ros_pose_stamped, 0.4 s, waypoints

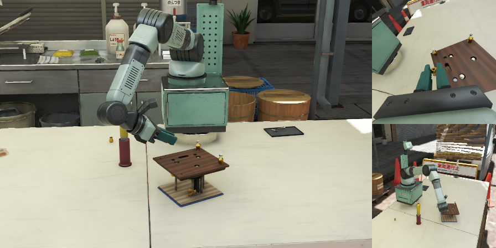R 429 -122 161, -32 80 -50, 95 30 -13, 16. Camera 1838 -210 707, -94 9 -33, 9 100 1
pose: {position: {x: 0.4290, y: -0.1223, z: 0.1613}, orientation: {x: -0.538, y: -0.680, z: -0.249, w: 0.432}}
gripper: {position: 0.0158}

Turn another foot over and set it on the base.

pose: {position: {x: 0.4609, y: -0.1607, z: 0.1420}, orientation: {x: -0.533, y: -0.640, z: -0.349, w: 0.429}}
gripper: {position: 0.0000}
